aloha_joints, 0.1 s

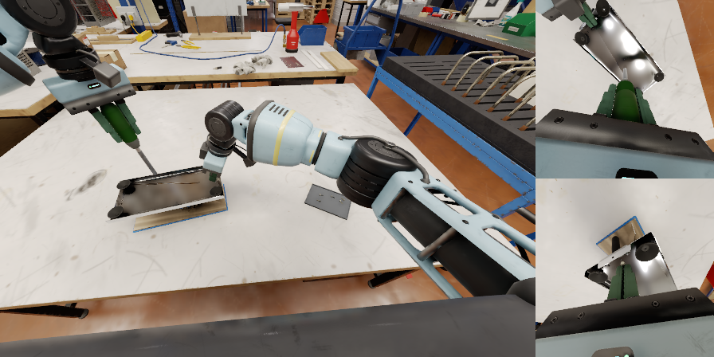R joints 107 -3 -80 61 81 -73 -18, 569 133 126, 6 36 -93, -99 17 0, 2. L joints 129 44 -84 84 97 -105 86, 561 288 298, 0 0 -100, -70 72 0, 31. Torso joints 395. Base. Camera 196 -6 535, 65 -5 -76, -8 -100 0
[2.256, 0.767, -1.457, 1.467, 1.693, -1.837, 1.494, 0.28, 1.859, -0.059, -1.397, 1.071, 1.420, -1.281, -0.311, 0.02, 0.395, 0.000, 0.000, 0.000]

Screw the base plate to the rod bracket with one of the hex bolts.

[2.258, 0.767, -1.457, 1.466, 1.694, -1.839, 1.494, 0.01, 1.869, -0.057, -1.388, 1.075, 1.424, -1.294, -0.309, 0.00, 0.395, 0.000, 0.000, 0.000]
